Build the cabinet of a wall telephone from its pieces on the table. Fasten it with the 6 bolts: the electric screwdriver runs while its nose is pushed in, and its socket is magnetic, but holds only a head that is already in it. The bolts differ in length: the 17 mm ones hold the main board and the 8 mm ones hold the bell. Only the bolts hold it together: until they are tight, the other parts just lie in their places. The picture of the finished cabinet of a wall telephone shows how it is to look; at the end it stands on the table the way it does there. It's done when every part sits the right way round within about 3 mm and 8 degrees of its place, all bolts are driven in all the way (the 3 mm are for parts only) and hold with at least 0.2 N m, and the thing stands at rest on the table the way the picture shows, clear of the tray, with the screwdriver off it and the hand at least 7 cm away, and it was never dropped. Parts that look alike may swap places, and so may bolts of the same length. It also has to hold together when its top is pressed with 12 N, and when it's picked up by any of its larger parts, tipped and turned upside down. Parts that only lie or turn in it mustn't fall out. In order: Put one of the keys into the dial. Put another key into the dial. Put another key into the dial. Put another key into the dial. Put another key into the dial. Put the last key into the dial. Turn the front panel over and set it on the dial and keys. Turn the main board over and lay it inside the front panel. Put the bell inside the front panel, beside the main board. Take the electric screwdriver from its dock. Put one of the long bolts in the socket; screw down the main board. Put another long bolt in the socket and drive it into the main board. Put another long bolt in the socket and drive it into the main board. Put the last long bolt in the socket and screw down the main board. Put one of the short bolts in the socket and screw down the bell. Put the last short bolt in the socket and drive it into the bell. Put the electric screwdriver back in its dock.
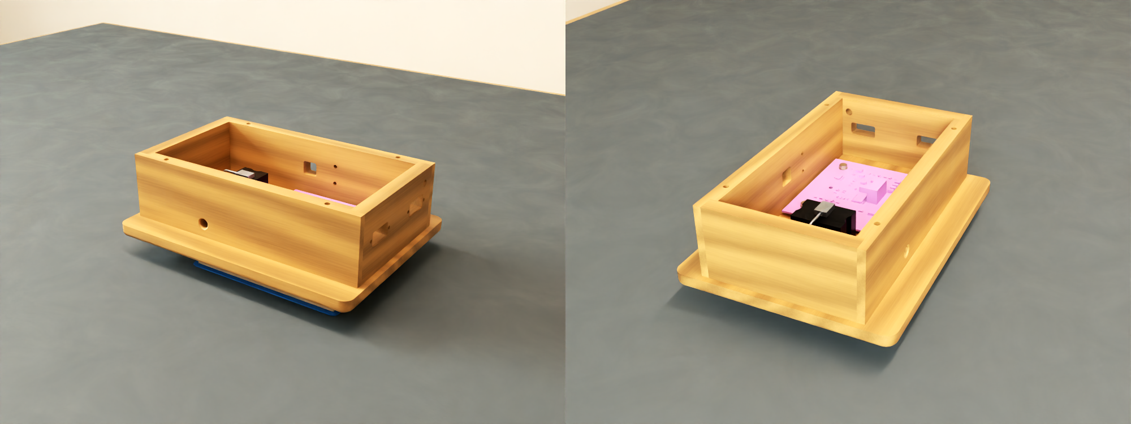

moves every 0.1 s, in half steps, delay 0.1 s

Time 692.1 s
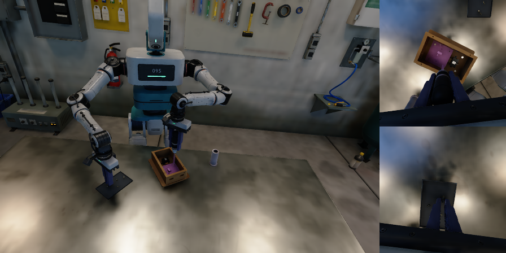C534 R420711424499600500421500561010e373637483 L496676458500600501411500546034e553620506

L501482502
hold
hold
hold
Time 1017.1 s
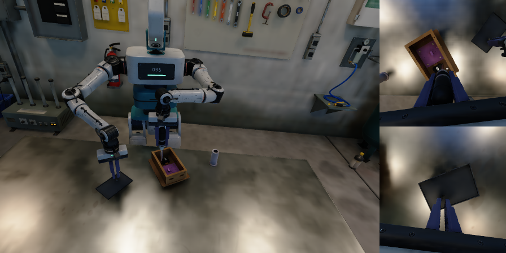C534 R425711436500600499409500459010e368631483 L479673459500600501401500486034e542617500

L498510501
L500510500
L502508499
L503506501
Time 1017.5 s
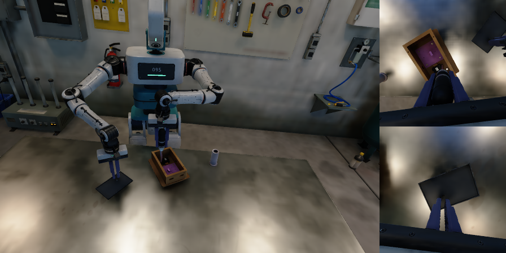C534 R425711436500600499409500459010e368631483 L479676459500600501401500486034e541619501

hold
L500500500
hold
hold
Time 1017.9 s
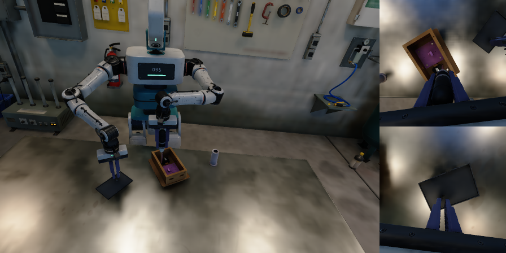C534 R425711436500600499409500459010e368631483 L479677459500600501401500486034e542619501

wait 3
L500500500
L500502500
L501502502
L501502502
L500504500
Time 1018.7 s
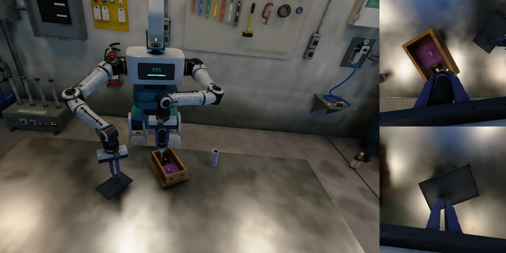C534 R425711436500600499409500459010e368631483 L479678459500600501401500486034e542619501

L500504500
hold
L499500503
hold
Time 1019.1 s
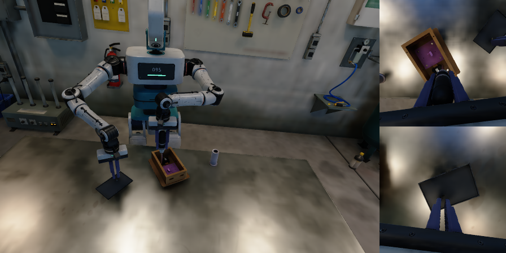C534 R425711436500600499409500459010e368631483 L479679459500600501401500486034e542620501

L500500500
hold
hold
hold
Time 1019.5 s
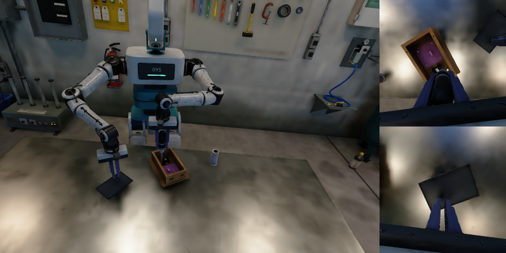C534 R425711436500600499409500459010e368631483 L479679459500600501401500486034e542620501

hold
hold
hold
hold
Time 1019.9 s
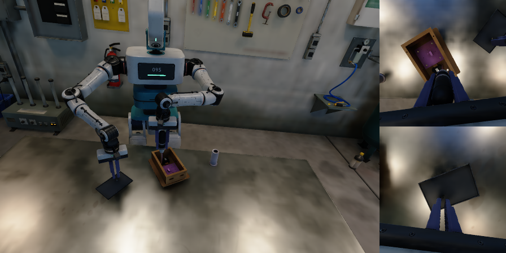C534 R425711436500600499409500459010e368631483 L479679459500600501401500486034e542620501

hold
hold
hold
hold
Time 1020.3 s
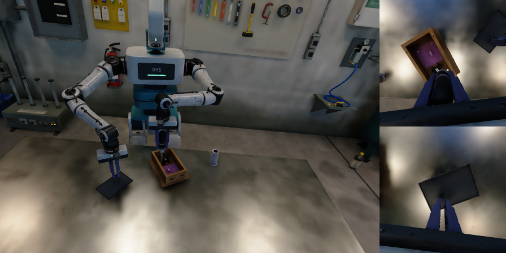C534 R425711436500600499409500459010e368631483 L479679459500600501401500486034e542620501

hold
hold
hold
hold
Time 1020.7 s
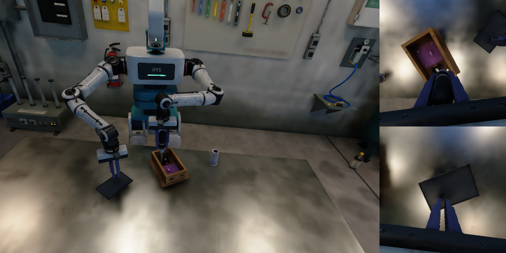C534 R425711436500600499409500459010e368631483 L479679459500600501401500486034e542620501

hold
hold
hold
hold
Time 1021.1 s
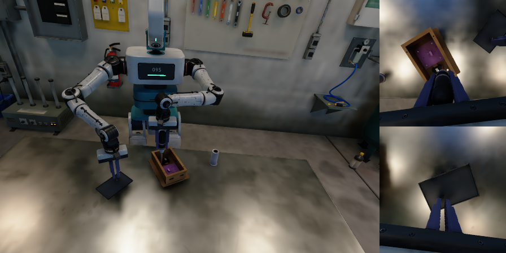C534 R425711436500600499409500459010e368631483 L479679459500600501401500486034e542620501

hold
hold
hold
hold
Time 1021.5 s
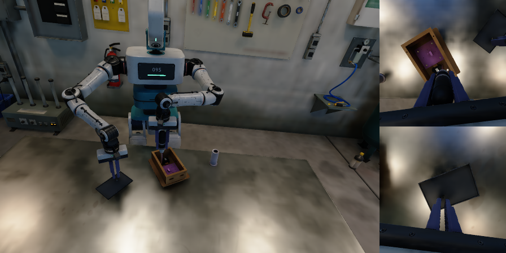C534 R425711436500600499409500459010e368631483 L479679459500600501401500486034e542620501

hold
hold
hold
hold
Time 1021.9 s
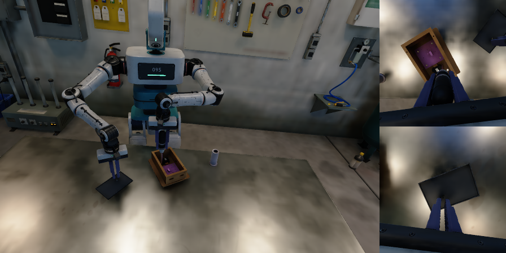C534 R425711436500600499409500459010e368631483 L479679459500600501401500486034e542620501

hold
hold
hold
hold
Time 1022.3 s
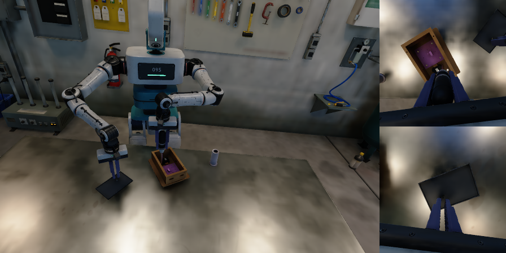C534 R425711436500600499409500459010e368631483 L479679459500600501401500486034e542620501

hold
hold
hold
hold
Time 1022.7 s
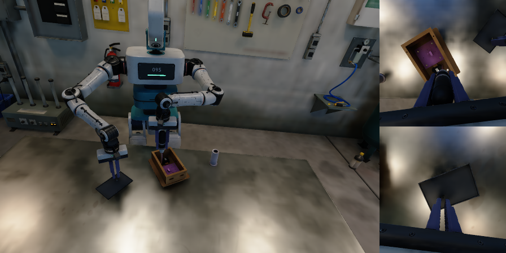C534 R425711436500600499409500459010e368631483 L479679459500600501401500486034e542620501

hold
hold
hold
hold
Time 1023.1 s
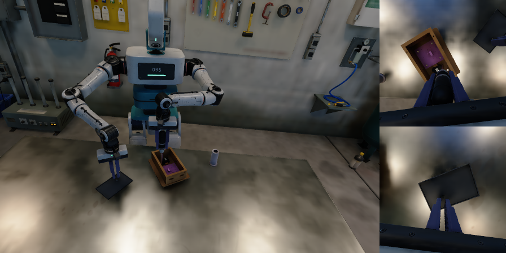C534 R425711436500600499409500459010e368631483 L479679459500600501401500486034e542620501

hold
hold
hold
hold
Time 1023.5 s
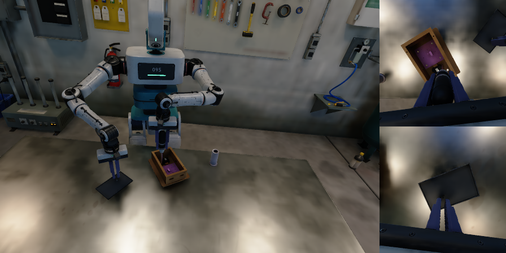C534 R425711436500600499409500459010e368631483 L479679459500600501401500486034e542620501

hold
hold
hold
hold
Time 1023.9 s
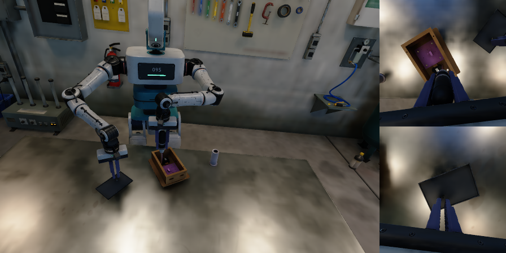C534 R425711436500600499409500459010e368631483 L479679459500600501401500486034e542620501

hold
hold
hold
hold
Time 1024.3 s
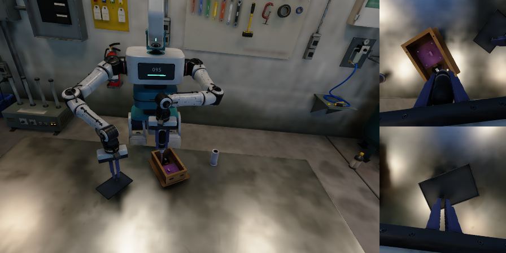C534 R425711436500600499409500459010e368631483 L479679459500600501401500486034e542620501

hold
hold
hold
L502500499
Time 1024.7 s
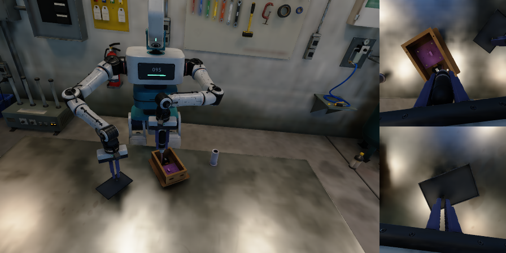C534 R425711436500600499409500459010e368631483 L479679459500600501401500486034e542620501

L504500495
L503500498
L500500507
L496502505
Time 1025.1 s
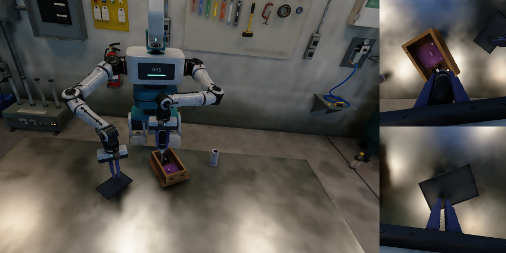C534 R425711436500600499409500459010e368631483 L480679459499600501401500486034e542620501

L495502496
L498502497502500499500
L504504502
L503504505
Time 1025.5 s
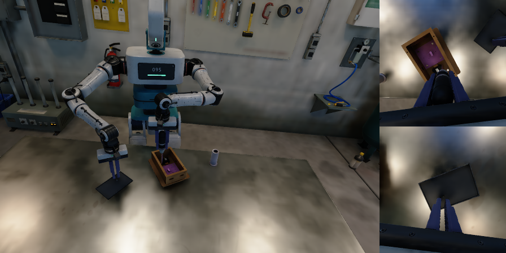C534 R425711436500600499409500459010e368631483 L479679459501600501401501486034e542620501

L496502505
L496502500
L500504500
hold
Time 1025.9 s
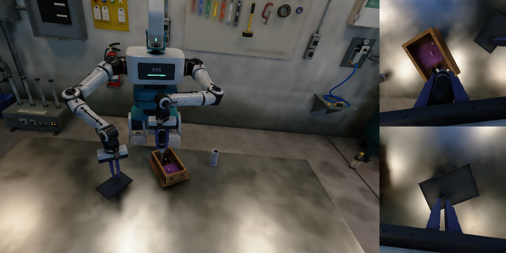C534 R425711436500600499409500459010e368631483 L479679459501600500401501486034e541620501

L503502501
hold
hold
hold
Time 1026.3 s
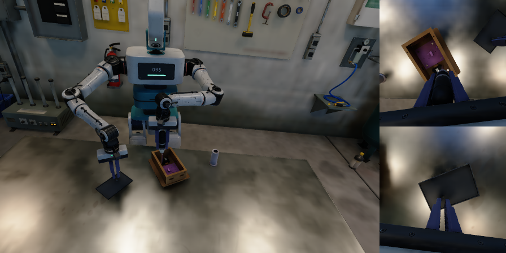C534 R425711436500600499409500459010e368631483 L480679459500600500401500486034e542620501

hold
hold
hold
hold
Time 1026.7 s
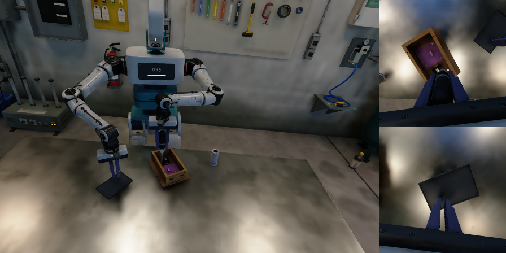C534 R425711436500600499409500459010e368631483 L480679459500600500401500486034e542620501

hold
hold
L500504500
L500508500
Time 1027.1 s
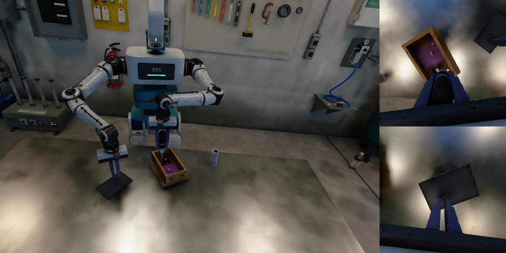C534 R425711436500600499409500459010e368631483 L480679459500600500401500486034e542620501

L500510500
L501512502
L501512502
L500512500
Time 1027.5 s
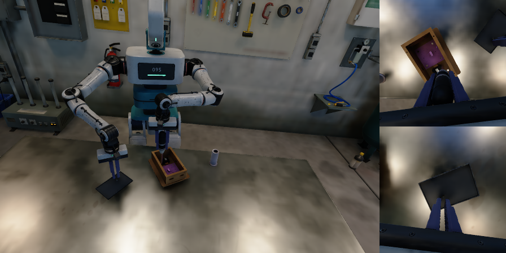C534 R425711436500600499409500459010e368631483 L480680459500600500401500486034e542621501

L500512500
hold
hold
hold
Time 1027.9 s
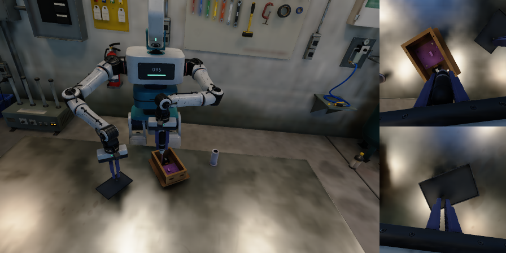C534 R425711436500600499409500459010e368631483 L480680459501600500401501486034e541621501

hold
Le498530504
L501514502
hold
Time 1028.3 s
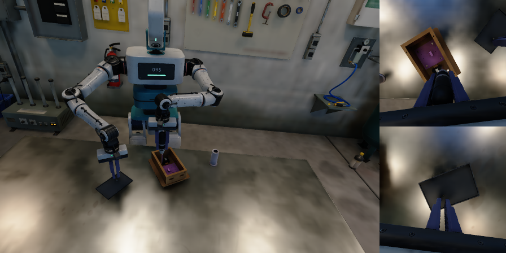C534 R425711436500600499409500459010e368631483 L480680459501600500401501486034e541623501

hold
L500514500
L500516500
hold
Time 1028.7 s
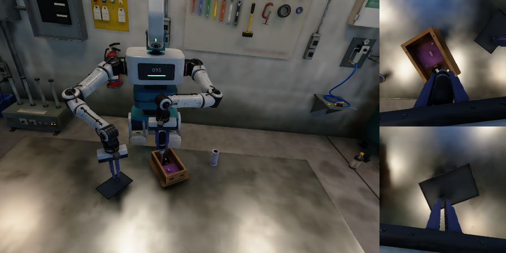C534 R425711436500600499409500459010e368631483 L480680459500600500401501486034e541624501

hold
hold
hold
L501516502
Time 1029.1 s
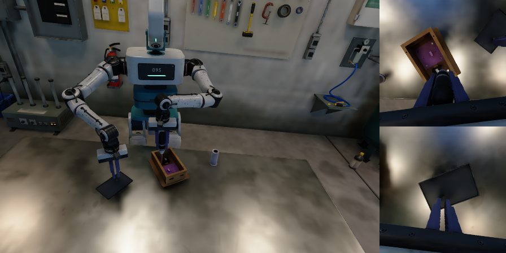C534 R425711436500600499409500459010e368631483 L480681459501600500401501486034e541624501

hold
hold
hold
L500516500
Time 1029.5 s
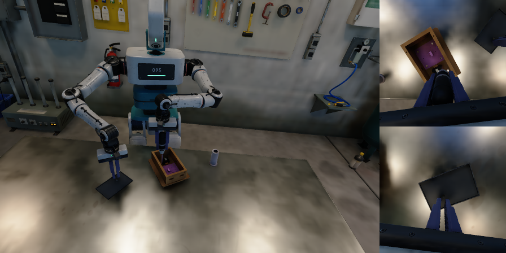C534 R425711436500600499409500459010e368631483 L480681459500600500401500486034e541624501

hold
hold
hold
L501516502
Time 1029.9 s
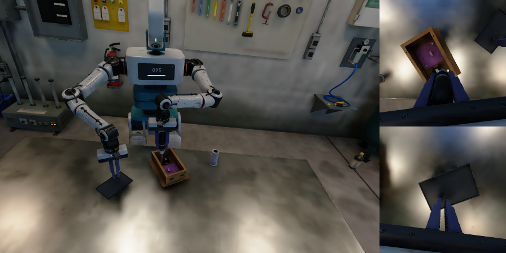C534 R425711436500600499409500459010e368631483 L480681459501600500401501486034e541624501

hold
hold
hold
L500516500
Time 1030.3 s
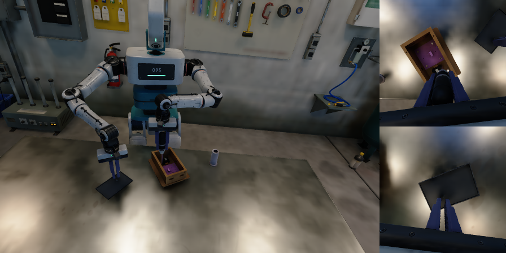C534 R425711436500600499409500459010e368631483 L480681459500600500401500486034e541624501

hold
hold
L501516502
hold
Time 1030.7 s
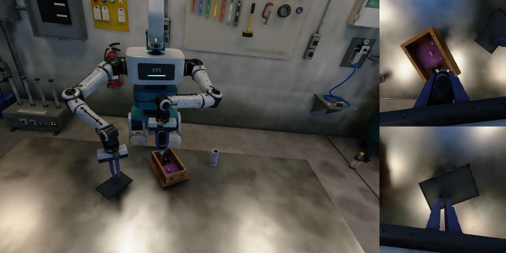C534 R425711436500600499409500459010e368631483 L480681459501600500401501486034e541624501

hold
hold
hold
hold
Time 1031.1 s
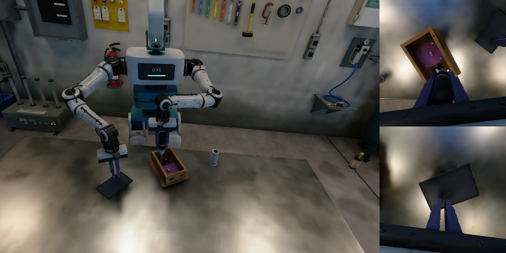C534 R425711436500600499409500459010e368631483 L480681459500600500401500486034e541624501

hold
hold
hold
hold
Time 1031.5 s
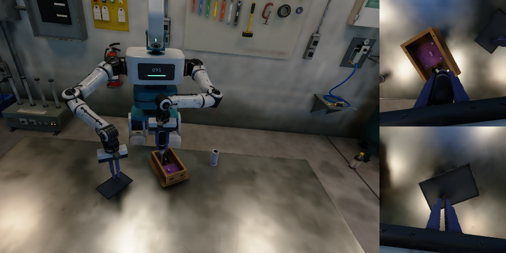C534 R425711436500600499409500459010e368631483 L480681459500600500401500486034e541624501

hold
hold
hold
hold
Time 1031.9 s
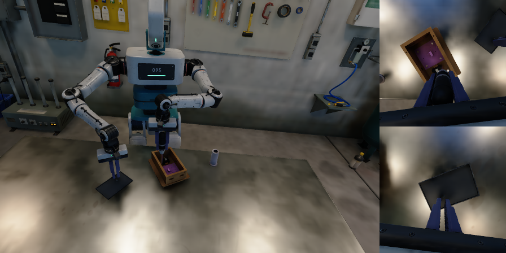C534 R425711436500600499409500459010e368631483 L480681459500600500401500486034e541624501

hold
hold
hold
hold
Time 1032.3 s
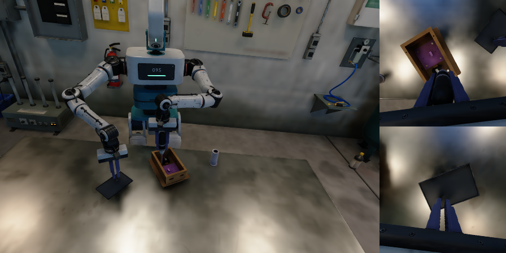C534 R425711436500600499409500459010e368631483 L480681459500600500401500486034e541624501

hold
hold
hold
R502504499501500502503
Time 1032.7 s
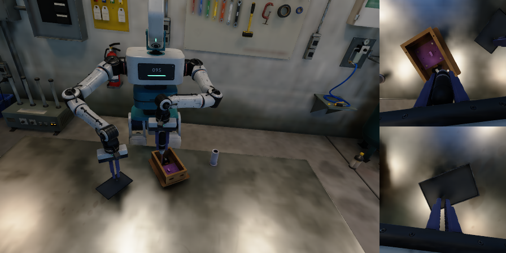C534 R425711436500600499409500459010e368631483 L480681459500600500401500486034e541624501

R502510499
R502514499
R500514500
R502512499500500500496
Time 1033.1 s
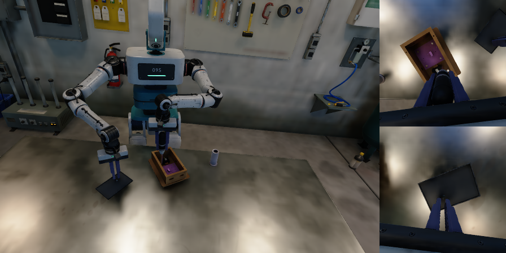C534 R425713436500600500409500459013e369632483 L480681459500600500401500486034e541624501

R501510497
R499508498
R499504498500500500505 L500518500
hold
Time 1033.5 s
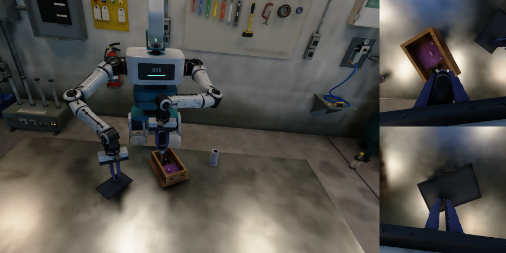C534 R425714436500600500409500459008e370633483 L480681459500600500401500486034e541624501

R500502500500500500492
hold
hold
hold
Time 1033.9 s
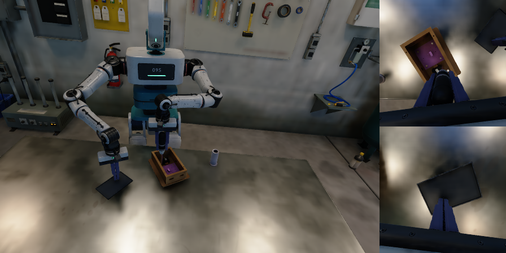C534 R425714436500600499409500459002e369633483 L480681459501600500401501486034e541624501

R501502497
hold
hold
hold
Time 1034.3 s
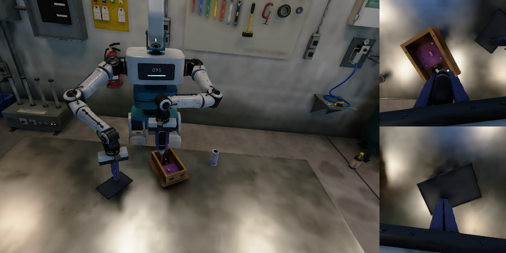C534 R425714436500600499409500459002e370633483 L480681459501600500401501486034e541624501

hold
hold
hold
hold
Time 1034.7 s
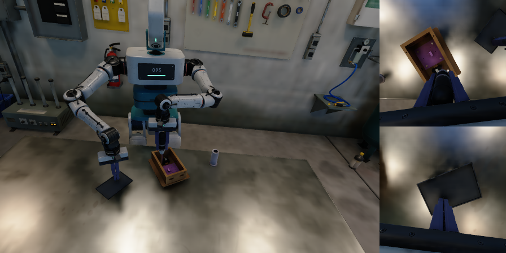C534 R425714436500600499409500459002e370633483 L480681459501600500401501486034e541624501

hold
hold
hold
hold
